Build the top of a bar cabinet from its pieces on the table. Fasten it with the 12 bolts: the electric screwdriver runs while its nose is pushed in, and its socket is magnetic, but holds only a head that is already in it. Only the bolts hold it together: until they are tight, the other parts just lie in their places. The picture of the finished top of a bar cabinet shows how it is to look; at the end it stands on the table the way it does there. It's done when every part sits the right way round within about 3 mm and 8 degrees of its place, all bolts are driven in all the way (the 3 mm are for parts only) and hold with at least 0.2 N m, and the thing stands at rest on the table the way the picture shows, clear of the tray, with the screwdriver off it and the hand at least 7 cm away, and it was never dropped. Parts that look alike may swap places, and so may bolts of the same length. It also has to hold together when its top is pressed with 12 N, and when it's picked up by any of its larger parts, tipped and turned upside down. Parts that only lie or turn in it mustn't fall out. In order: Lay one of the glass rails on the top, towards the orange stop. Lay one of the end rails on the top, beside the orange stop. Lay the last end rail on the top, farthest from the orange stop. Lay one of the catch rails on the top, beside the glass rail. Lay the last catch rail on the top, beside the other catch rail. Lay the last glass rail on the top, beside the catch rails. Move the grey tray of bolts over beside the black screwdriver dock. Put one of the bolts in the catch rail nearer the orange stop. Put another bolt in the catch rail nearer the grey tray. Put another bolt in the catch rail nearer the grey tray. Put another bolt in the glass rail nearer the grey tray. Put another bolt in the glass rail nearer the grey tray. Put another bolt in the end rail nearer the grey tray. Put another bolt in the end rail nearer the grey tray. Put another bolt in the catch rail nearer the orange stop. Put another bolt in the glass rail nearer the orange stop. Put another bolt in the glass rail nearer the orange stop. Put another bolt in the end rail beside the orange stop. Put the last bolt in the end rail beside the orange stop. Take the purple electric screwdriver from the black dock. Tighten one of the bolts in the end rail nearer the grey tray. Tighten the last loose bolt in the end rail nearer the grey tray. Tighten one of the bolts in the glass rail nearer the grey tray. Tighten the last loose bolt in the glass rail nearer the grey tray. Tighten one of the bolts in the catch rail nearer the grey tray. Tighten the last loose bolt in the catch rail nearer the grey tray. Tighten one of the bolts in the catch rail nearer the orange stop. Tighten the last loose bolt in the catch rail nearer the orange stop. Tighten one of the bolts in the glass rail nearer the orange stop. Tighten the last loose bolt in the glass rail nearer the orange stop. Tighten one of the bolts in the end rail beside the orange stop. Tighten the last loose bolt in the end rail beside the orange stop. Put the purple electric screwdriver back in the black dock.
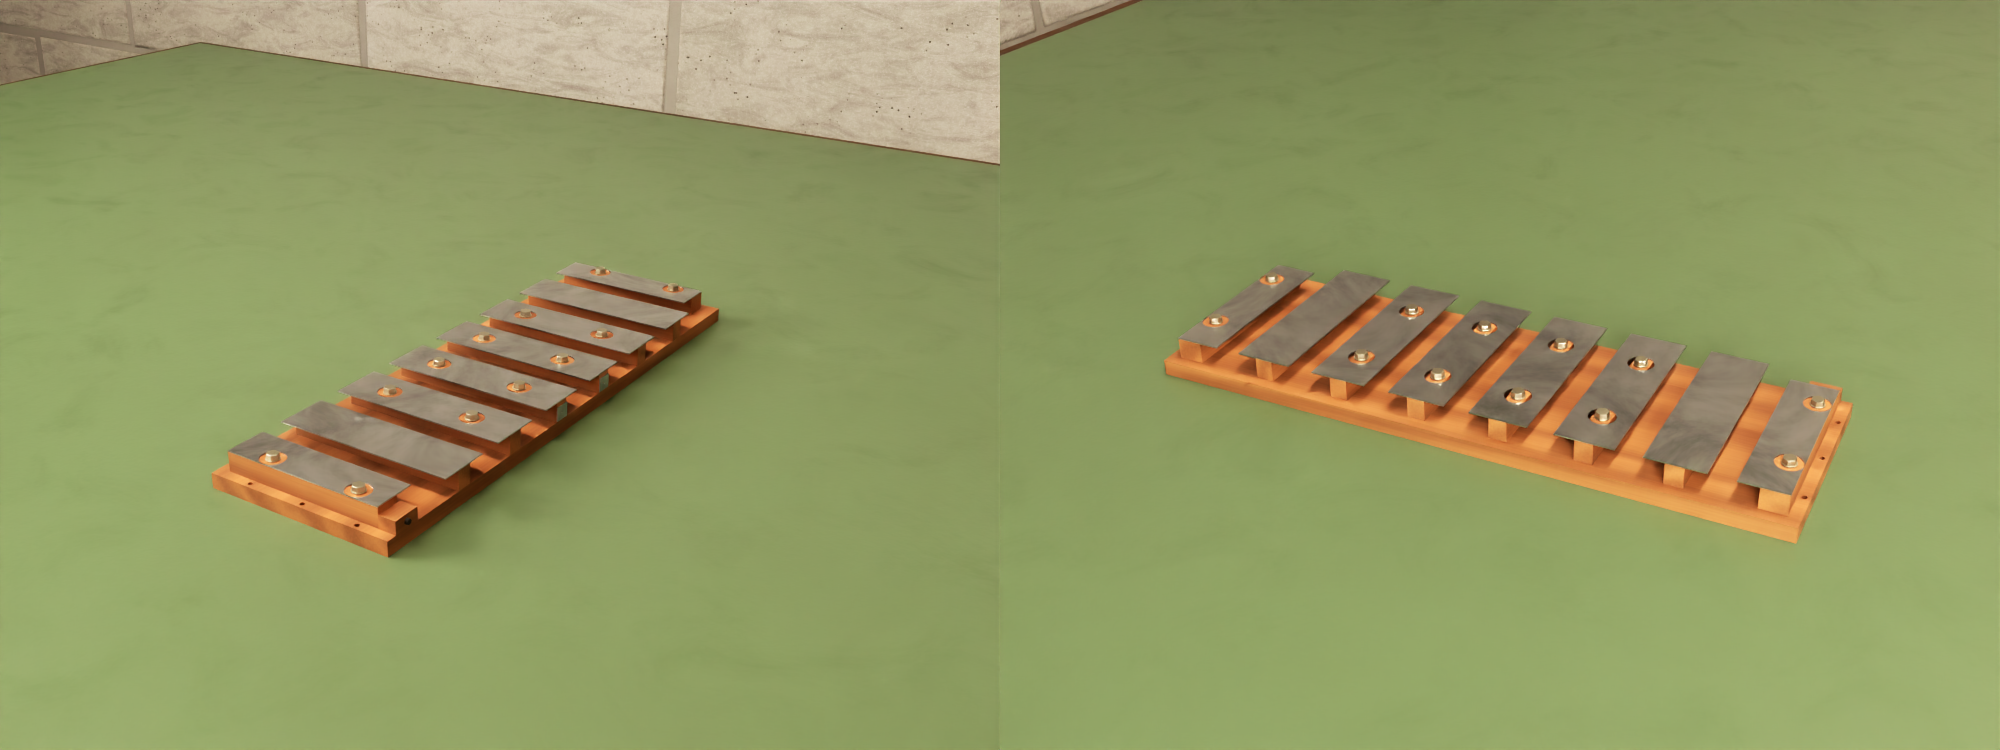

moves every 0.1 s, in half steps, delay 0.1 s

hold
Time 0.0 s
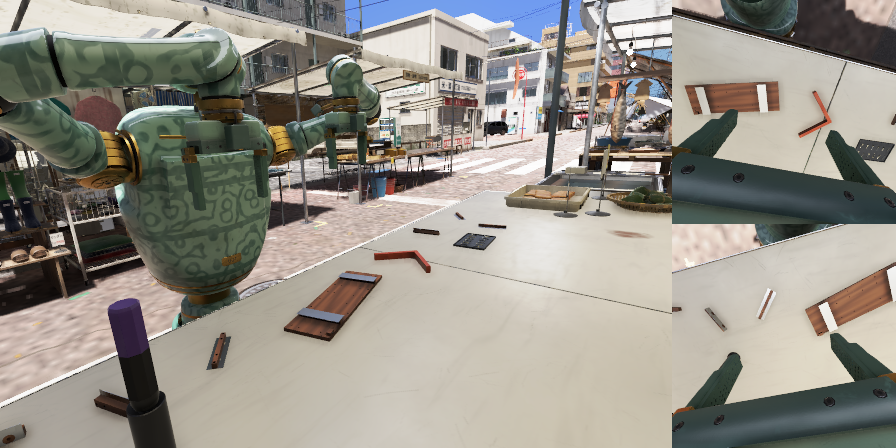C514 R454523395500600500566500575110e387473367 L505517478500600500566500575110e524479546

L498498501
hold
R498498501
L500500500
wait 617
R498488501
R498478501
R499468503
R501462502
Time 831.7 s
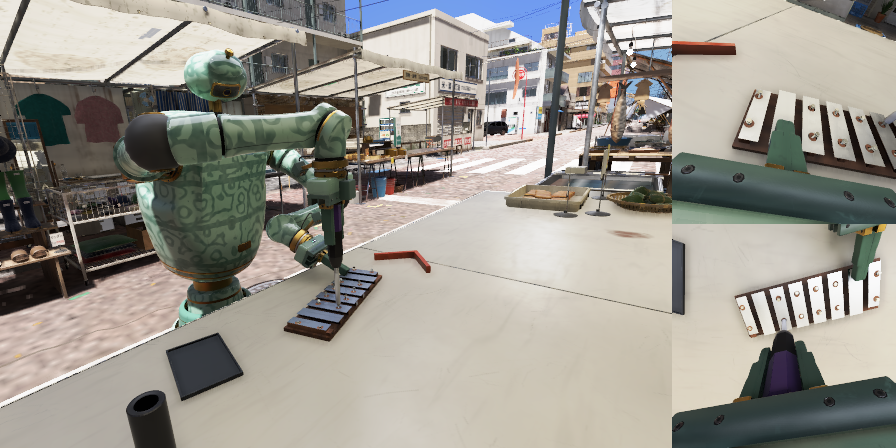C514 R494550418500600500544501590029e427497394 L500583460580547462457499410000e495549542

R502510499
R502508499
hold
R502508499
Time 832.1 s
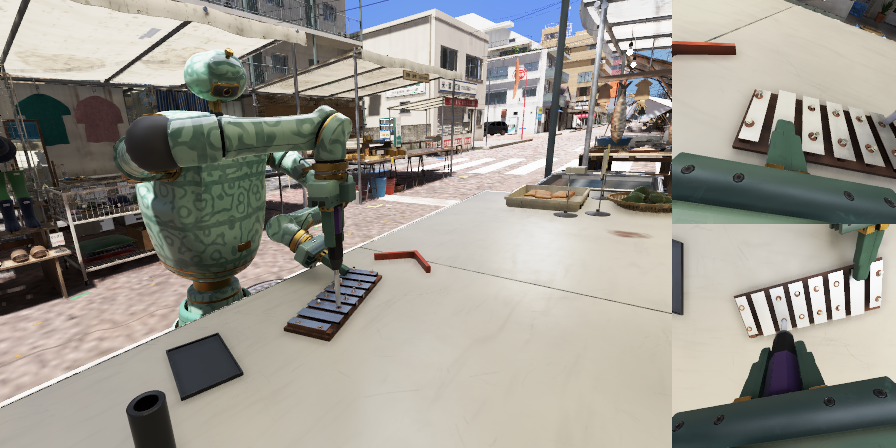C514 R494550418500600499544501590029e427497394 L500583460580547462457499410000e495549542

hold
R501508497
R501510497
hold
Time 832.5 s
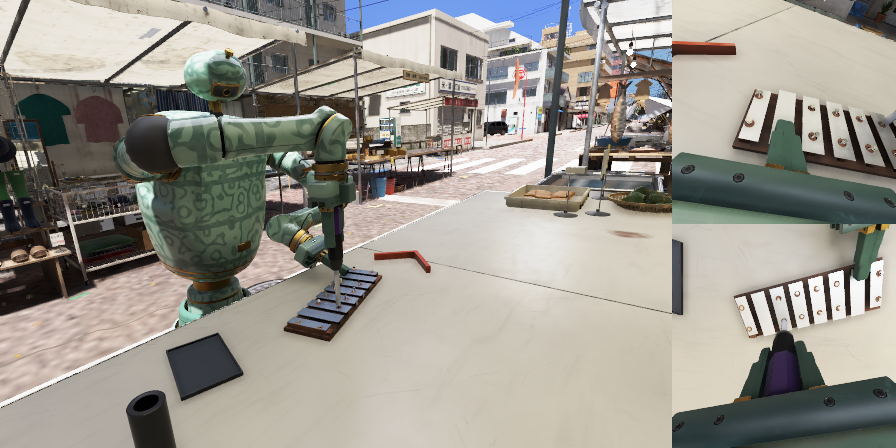C514 R494551418500600500544500590029e427497393 L500583460580547462457499410000e495549542

hold
hold
R502510499
hold
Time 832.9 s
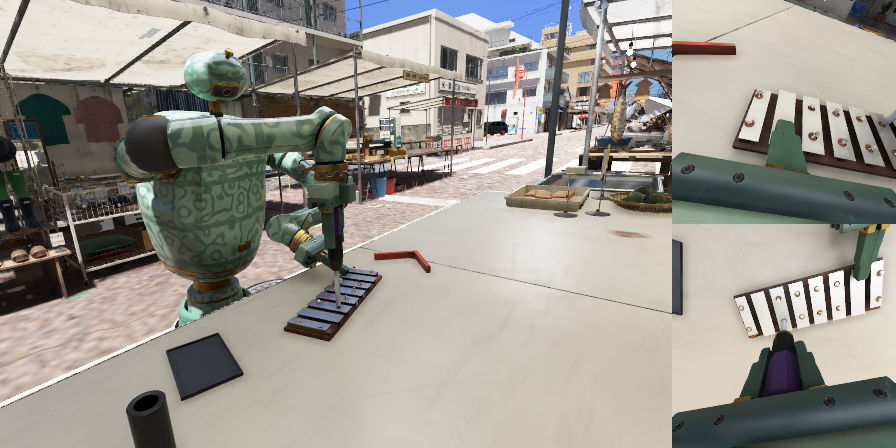C514 R494551418500600500544500590029e427497393 L500583460580547462457499410000e495549542

hold
hold
hold
R502510499
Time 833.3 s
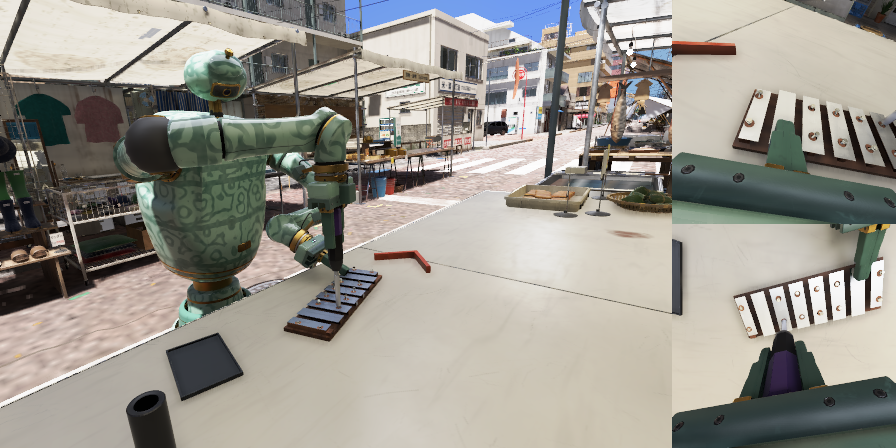C514 R494551418500600499544501590029e427498393 L500583460580547462457499410000e495549542

hold
hold
R502510499
hold
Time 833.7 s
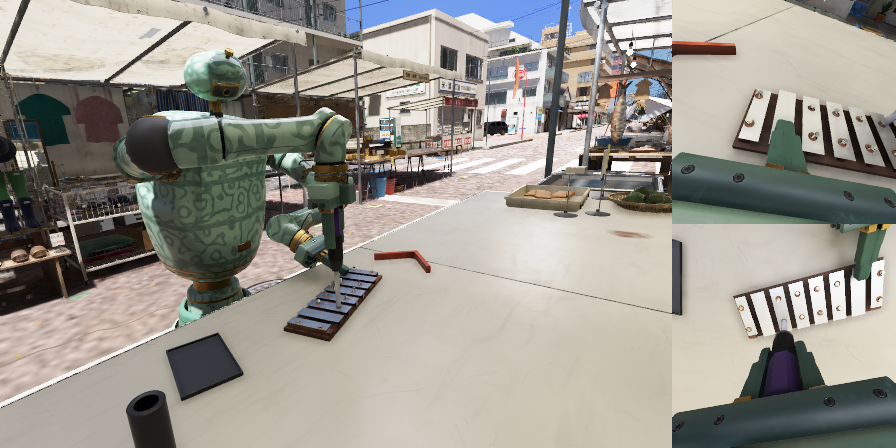C514 R494551418500600499544501590029e427498393 L500583460580547462457499410000e495549542

hold
hold
R502510499
hold
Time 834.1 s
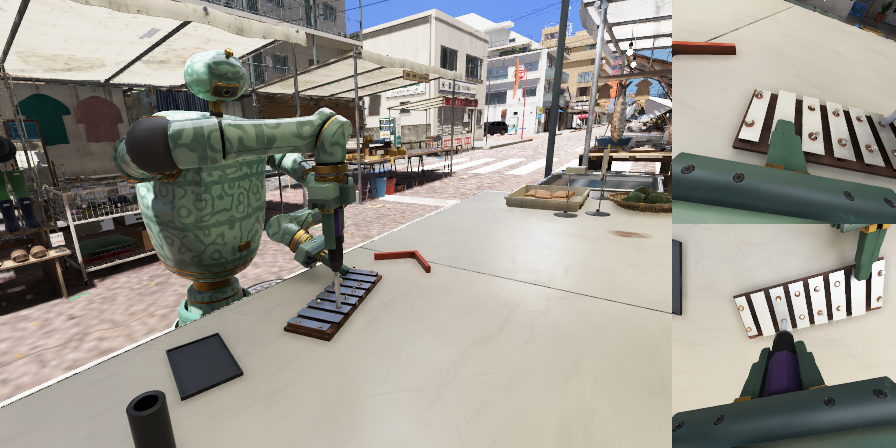C514 R494551418500600499544501590029e427498393 L500583460580547462457499410000e495549542

hold
R502510499
hold
hold
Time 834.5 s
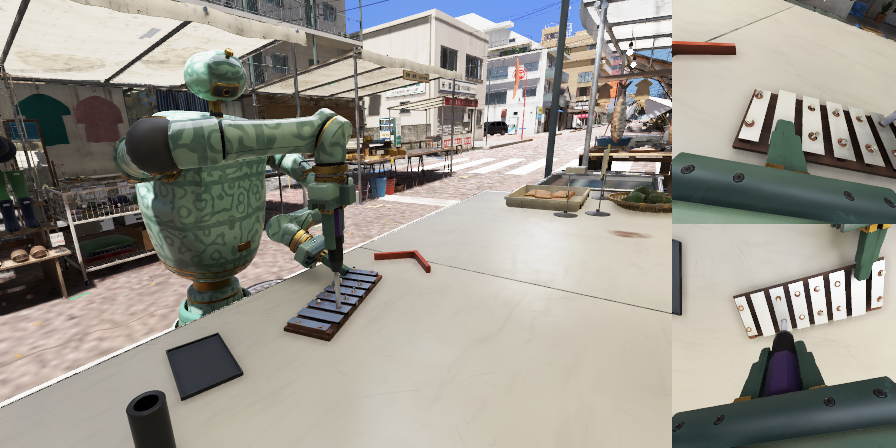C514 R494552418500600499544501590029e427498393 L500583460580547462457499410000e495549542

R502510499
hold
hold
R502510499
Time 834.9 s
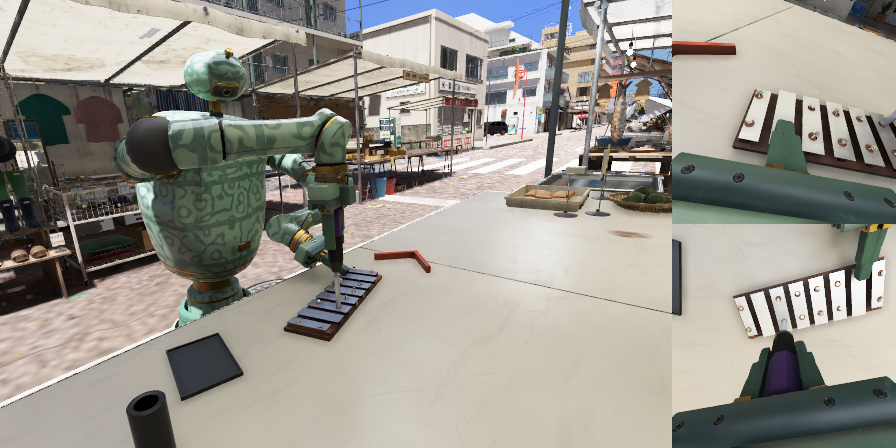C514 R494552418500600499544501590029e427498393 L500583460580547462457499410000e495549542

hold
hold
R501510497
hold
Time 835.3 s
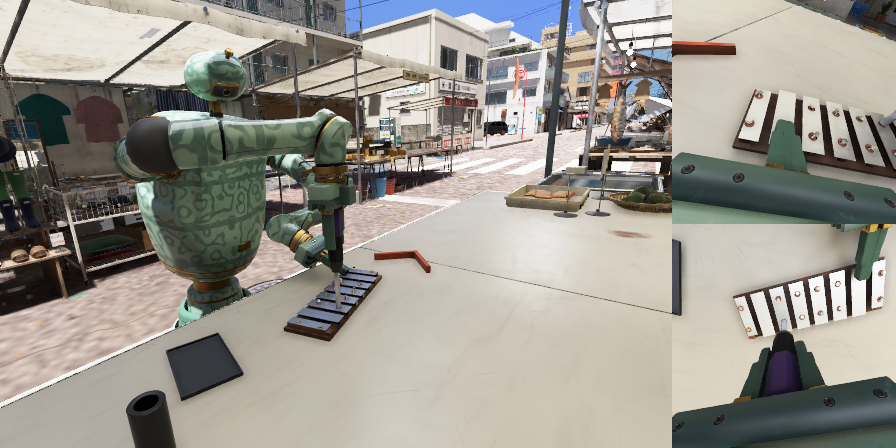C514 R494552418500600499544501590029e427498393 L500583460580547462457499410000e495549542

R502510499
hold
R502510499
hold
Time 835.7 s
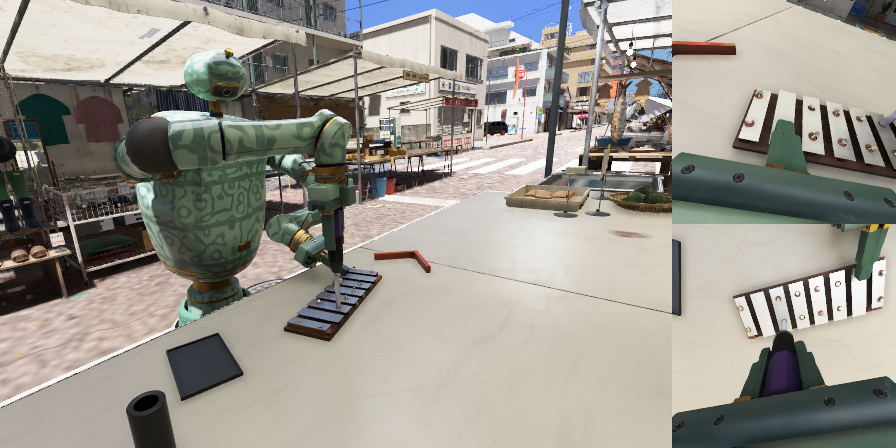C514 R494552418500600499544501590029e427498393 L500583460580547462457499410000e495549542

hold
hold
R502510499
hold
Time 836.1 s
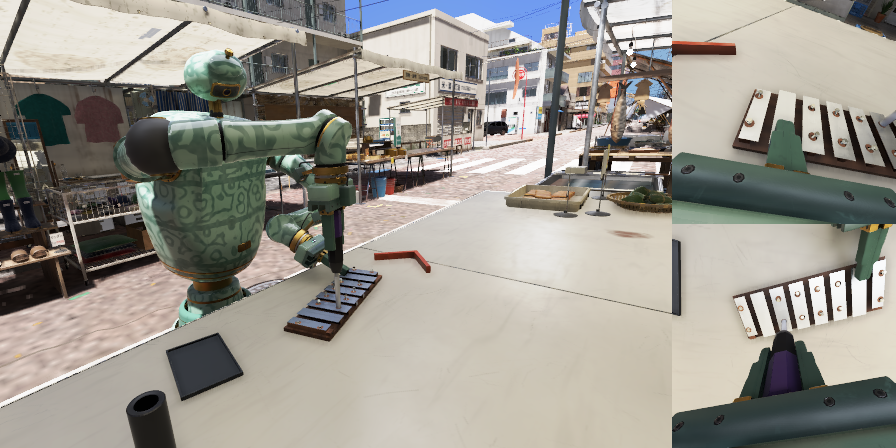C514 R494552418500600499544501590029e427498393 L500583460580547462457499410000e495549542

hold
R502510499
hold
hold
